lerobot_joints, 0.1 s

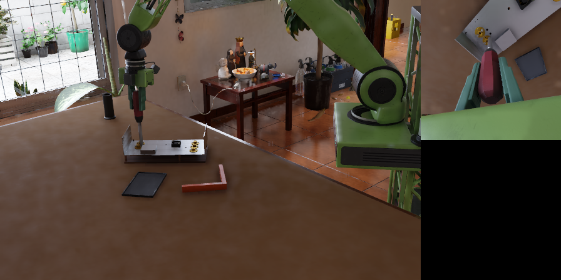R joints -3 38 108 8 32 -74, 825 65 168, 3 8 -100, -94 33 0, 28. Torso joints 632. Base. Camera 256 1571 725, 20 -90 -39, -98 -19 -4
{"j1.pos": -3.4, "j2.pos": 38.3, "j3.pos": 107.7, "j4.pos": 8.4, "j5.pos": 32.3, "j6.pos": -74.5, "grip.pos": 27, "t1.pos": 631.9, "forward.pos": 0.0, "left.pos": 0.0, "turn_left.pos": 0.0}

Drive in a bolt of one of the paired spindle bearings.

{"j1.pos": -3.4, "j2.pos": 38.7, "j3.pos": 107.8, "j4.pos": 8.4, "j5.pos": 31.9, "j6.pos": -74.5, "grip.pos": 0, "t1.pos": 631.6, "forward.pos": 0.1, "left.pos": 0.0, "turn_left.pos": 0.0}
